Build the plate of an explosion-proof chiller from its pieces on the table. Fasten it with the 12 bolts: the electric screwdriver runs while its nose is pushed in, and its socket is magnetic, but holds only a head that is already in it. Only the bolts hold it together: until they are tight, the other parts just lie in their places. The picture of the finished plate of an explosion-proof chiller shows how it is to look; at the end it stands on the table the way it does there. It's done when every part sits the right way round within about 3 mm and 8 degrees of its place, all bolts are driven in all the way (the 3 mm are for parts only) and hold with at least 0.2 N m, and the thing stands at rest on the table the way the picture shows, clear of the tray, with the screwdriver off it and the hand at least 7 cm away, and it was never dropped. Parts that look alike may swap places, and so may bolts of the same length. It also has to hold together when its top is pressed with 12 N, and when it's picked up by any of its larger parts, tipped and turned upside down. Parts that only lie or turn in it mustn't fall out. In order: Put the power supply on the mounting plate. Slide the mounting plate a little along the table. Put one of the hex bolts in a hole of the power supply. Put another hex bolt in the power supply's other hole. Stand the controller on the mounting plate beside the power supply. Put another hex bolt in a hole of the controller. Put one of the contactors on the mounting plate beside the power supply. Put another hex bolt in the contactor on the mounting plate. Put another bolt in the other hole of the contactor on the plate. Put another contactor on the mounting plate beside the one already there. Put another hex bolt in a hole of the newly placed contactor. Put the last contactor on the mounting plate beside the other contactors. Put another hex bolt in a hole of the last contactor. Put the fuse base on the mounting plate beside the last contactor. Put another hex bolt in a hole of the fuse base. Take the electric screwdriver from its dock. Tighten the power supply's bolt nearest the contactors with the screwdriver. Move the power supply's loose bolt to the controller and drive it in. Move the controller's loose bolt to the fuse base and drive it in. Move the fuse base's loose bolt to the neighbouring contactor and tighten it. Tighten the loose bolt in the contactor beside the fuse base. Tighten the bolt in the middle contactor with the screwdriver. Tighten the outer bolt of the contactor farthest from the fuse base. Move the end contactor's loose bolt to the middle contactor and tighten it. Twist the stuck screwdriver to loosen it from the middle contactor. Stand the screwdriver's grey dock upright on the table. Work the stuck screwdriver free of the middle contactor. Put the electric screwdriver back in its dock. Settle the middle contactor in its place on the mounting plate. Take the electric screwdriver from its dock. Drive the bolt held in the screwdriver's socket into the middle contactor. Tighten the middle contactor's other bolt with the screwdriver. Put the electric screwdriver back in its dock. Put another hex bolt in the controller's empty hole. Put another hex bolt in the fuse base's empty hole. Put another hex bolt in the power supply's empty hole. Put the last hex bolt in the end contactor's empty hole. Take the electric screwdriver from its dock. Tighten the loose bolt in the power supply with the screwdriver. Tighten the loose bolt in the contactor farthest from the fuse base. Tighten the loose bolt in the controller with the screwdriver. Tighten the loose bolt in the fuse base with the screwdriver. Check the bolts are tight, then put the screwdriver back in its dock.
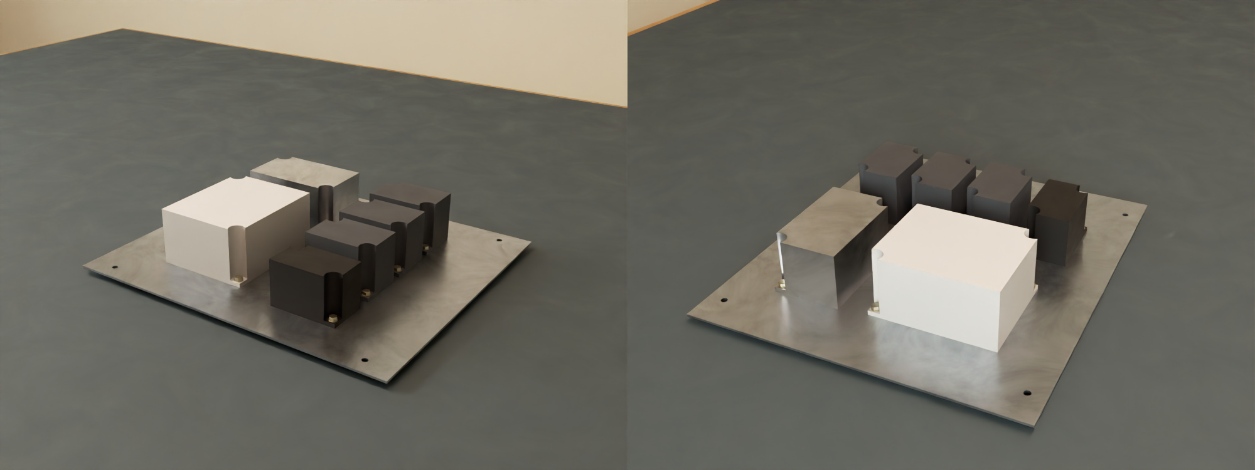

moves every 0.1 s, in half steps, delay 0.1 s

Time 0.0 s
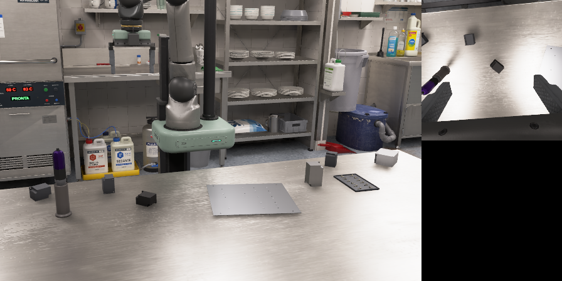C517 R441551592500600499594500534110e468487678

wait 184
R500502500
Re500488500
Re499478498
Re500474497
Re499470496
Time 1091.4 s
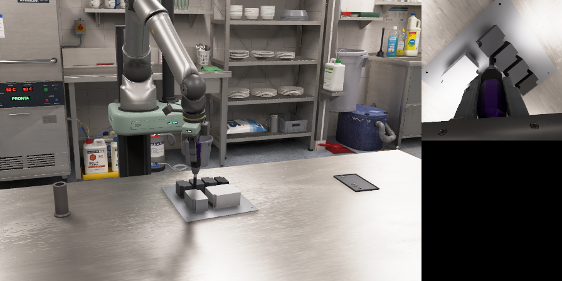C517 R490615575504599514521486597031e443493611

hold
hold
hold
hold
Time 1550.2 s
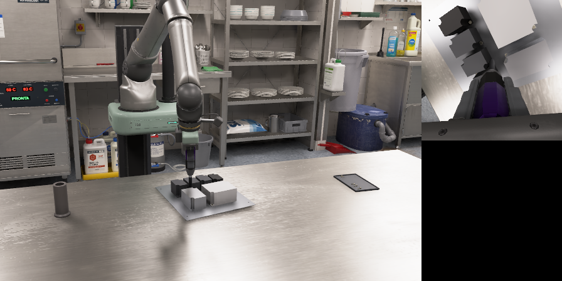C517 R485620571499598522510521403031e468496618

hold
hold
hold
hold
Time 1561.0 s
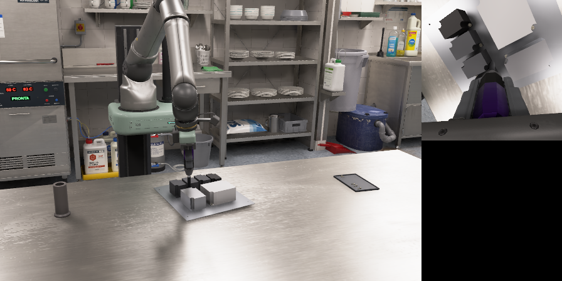C517 R483621571504598521510520403031e465495617

R489526496511504491500
R492528496
R496530498
hold
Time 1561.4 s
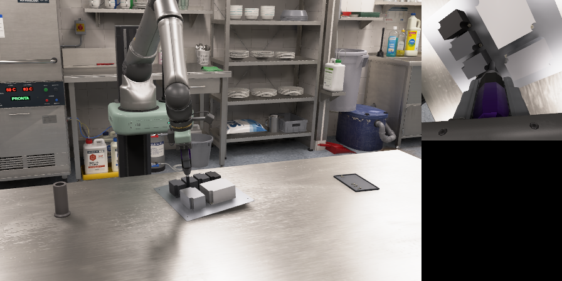C517 R482620571509597521509520403031e462494616

hold
hold
R496530498
hold
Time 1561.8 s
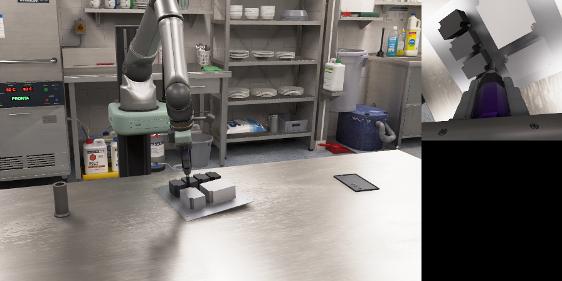C517 R482620571509597521509520402031e462494616

hold
hold
hold
hold
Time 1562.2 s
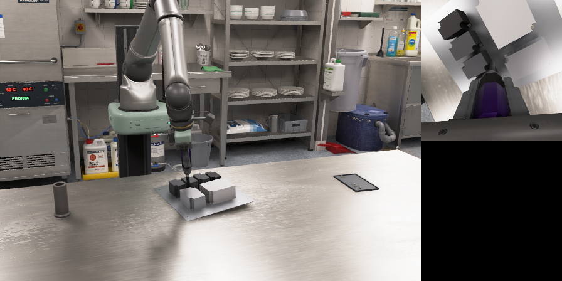C517 R482620571509597521509520402031e462494616

hold
hold
hold
hold
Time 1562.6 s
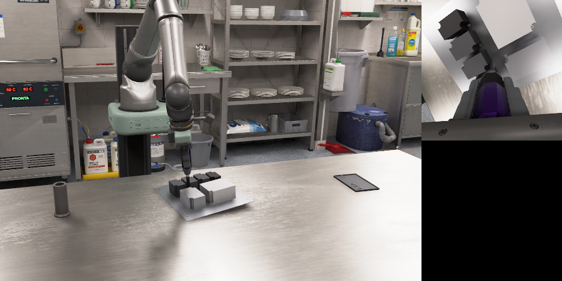C517 R482620571509597521509520403031e462494616

hold
hold
hold
hold
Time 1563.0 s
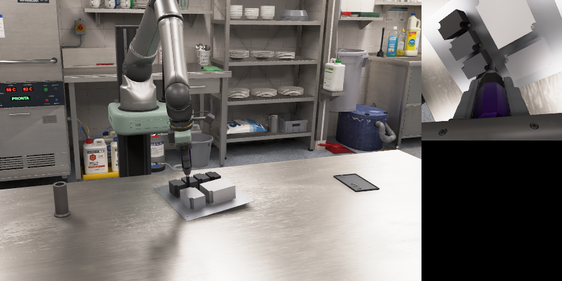C517 R482620571509597521509520403031e462494616

hold
hold
hold
hold
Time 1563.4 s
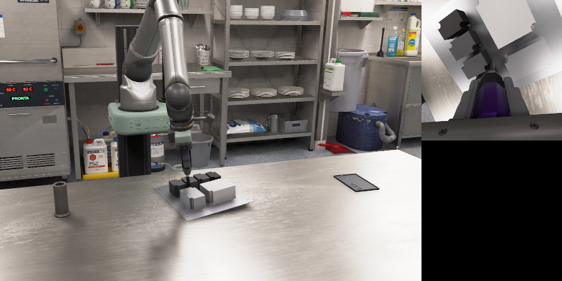C517 R482620571509597521509520403031e462494616

hold
hold
hold
hold
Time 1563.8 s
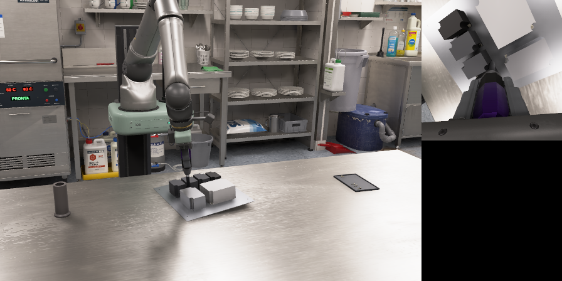C517 R482620571509597521509520403031e462494616

hold
hold
hold
hold
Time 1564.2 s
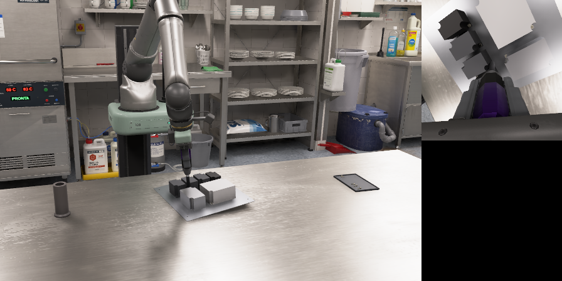C517 R482620571509597521509520402031e462494616

hold
hold
hold
hold
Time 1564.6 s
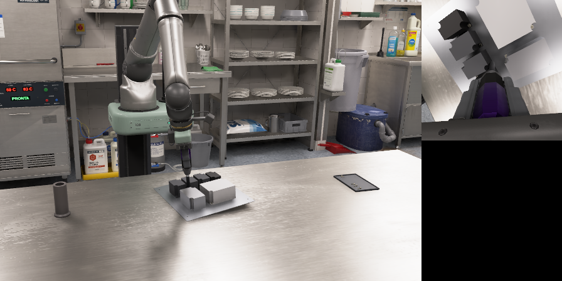C517 R482620571509597521509520403031e462494616

hold
hold
hold
hold
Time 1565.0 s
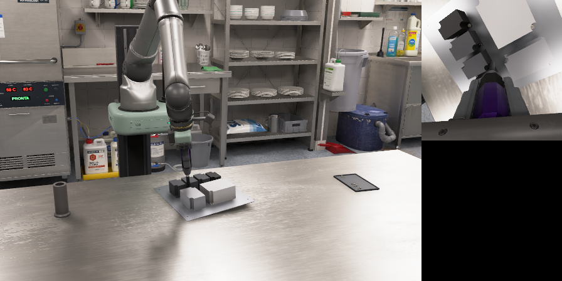C517 R482620571509597521509520403031e462494616

hold
hold
hold
hold
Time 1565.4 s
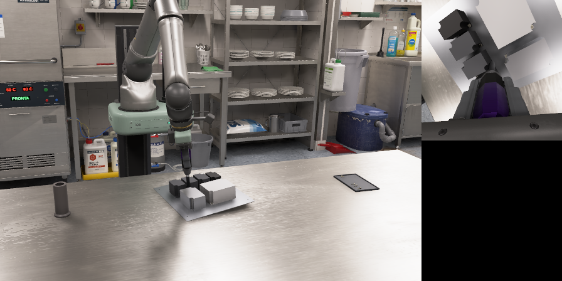C517 R482620571509597521509520402031e462494616

R497530497510500499500
R500530497510500502500
R500530497511500504500
R500528497511498504500
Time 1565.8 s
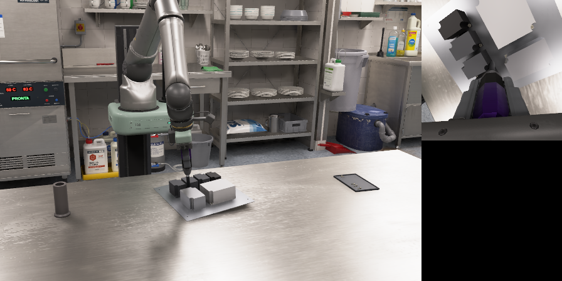C517 R482620571508598521509520402031e463494617

R500528497511498504500
R499528496511500507500
R500528494512500505500
R499526496512500505500
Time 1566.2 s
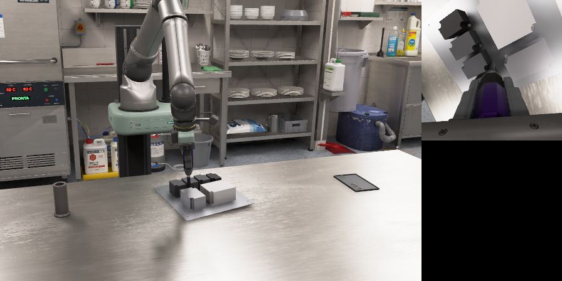C517 R483621571504598520510520403031e465495617

R500526494512500505500
R502526493512498505500
R502524493514498507500
R501524492512500505500
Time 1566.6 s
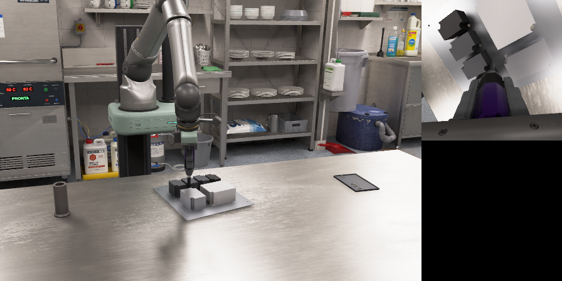C517 R484621572499598520510520403031e469496619

R501524492512500505500
R502524490512500505500
R502524490512500505500
R502524490511500507500
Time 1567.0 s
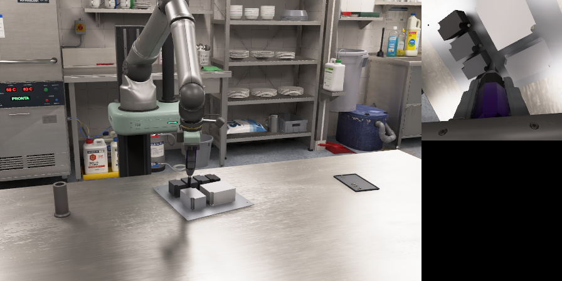C517 R485621571496598521510521403031e470497619

R502526493509500508500
R503526495511500509500
R502526493511500509500
hold
